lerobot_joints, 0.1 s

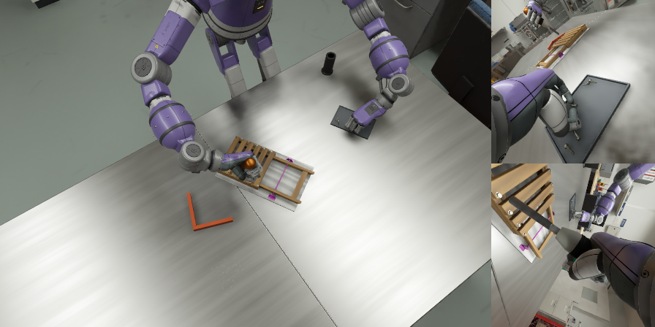R joints 45 61 -28 74 -43 55 15, 559 -350 156, 88 23 -42, -27 96 -4, 0, tips 35 63 103, 20 36 70, 6 35 69, -9 32 63. L joints 65 24 -46 54 91 -72 -86, 514 106 0, -4 -14 -99, 2 99 -14, 4, tips 17 -33 106, 18 -61 108, 6 -43 74, -10 -40 66. Torso joints 457. Base. Camera 899 -590 1100, -39 22 -89, 55 84 -3
{"right_j1.pos": 44.8, "right_j2.pos": 60.9, "right_j3.pos": -28.1, "right_j4.pos": 73.6, "right_j5.pos": -43.2, "right_j6.pos": 55.1, "right_j7.pos": 15.4, "right_grip.pos": 0, "right_thumb_x.pos": 35.3, "right_thumb_y.pos": 63.3, "right_thumb_z.pos": 102.7, "right_index_x.pos": 20.1, "right_index_y.pos": 36.4, "right_index_z.pos": 69.6, "right_middle_x.pos": 5.8, "right_middle_y.pos": 35.3, "right_middle_z.pos": 69.2, "right_ring_x.pos": -9.1, "right_ring_y.pos": 31.7, "right_ring_z.pos": 63.2, "left_j1.pos": 64.7, "left_j2.pos": 23.6, "left_j3.pos": -45.7, "left_j4.pos": 53.7, "left_j5.pos": 90.6, "left_j6.pos": -72.0, "left_j7.pos": -86.0, "left_grip.pos": 4, "left_thumb_x.pos": 17.3, "left_thumb_y.pos": -32.8, "left_thumb_z.pos": 106.1, "left_index_x.pos": 18.3, "left_index_y.pos": -60.9, "left_index_z.pos": 107.8, "left_middle_x.pos": 6.1, "left_middle_y.pos": -43.4, "left_middle_z.pos": 73.9, "left_ring_x.pos": -10.2, "left_ring_y.pos": -39.9, "left_ring_z.pos": 66.3, "t1.pos": 457.1, "forward.pos": 0.0, "left.pos": 0.0, "turn_left.pos": 0.0}

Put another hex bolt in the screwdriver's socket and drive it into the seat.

{"right_j1.pos": 45.1, "right_j2.pos": 61.1, "right_j3.pos": -28.4, "right_j4.pos": 73.6, "right_j5.pos": -43.4, "right_j6.pos": 55.1, "right_j7.pos": 15.9, "right_grip.pos": 0, "right_thumb_x.pos": 34.2, "right_thumb_y.pos": 66.3, "right_thumb_z.pos": 101.2, "right_index_x.pos": 21.1, "right_index_y.pos": 45.5, "right_index_z.pos": 54.7, "right_middle_x.pos": 6.2, "right_middle_y.pos": 45.3, "right_middle_z.pos": 56.2, "right_ring_x.pos": -11.0, "right_ring_y.pos": 43.9, "right_ring_z.pos": 52.5, "left_j1.pos": 65.1, "left_j2.pos": 23.7, "left_j3.pos": -47.4, "left_j4.pos": 55.3, "left_j5.pos": 87.7, "left_j6.pos": -71.1, "left_j7.pos": -83.0, "left_grip.pos": 3, "left_thumb_x.pos": 17.3, "left_thumb_y.pos": -34.8, "left_thumb_z.pos": 107.1, "left_index_x.pos": 18.3, "left_index_y.pos": -58.9, "left_index_z.pos": 107.8, "left_middle_x.pos": 6.3, "left_middle_y.pos": -43.4, "left_middle_z.pos": 73.6, "left_ring_x.pos": -10.2, "left_ring_y.pos": -40.3, "left_ring_z.pos": 65.5, "t1.pos": 457.2, "forward.pos": 0.0, "left.pos": 0.0, "turn_left.pos": 0.0}
